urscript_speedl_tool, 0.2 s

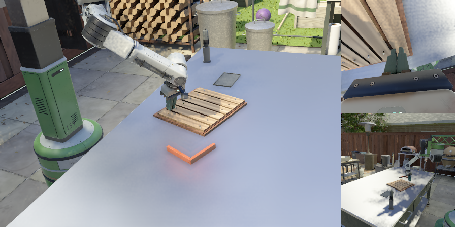R -79 737 1347, -21 94 25, -77 0 -64, 6. Base. Camera 1559, -5 50 87, 99 10 0

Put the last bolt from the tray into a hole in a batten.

speedl(in_tool([0.016, 0.015, 0.041, 0.00, -0.04, 0.01]), a=5)
rq_move(239)
set_base([0.000, 0.000, 0.00])
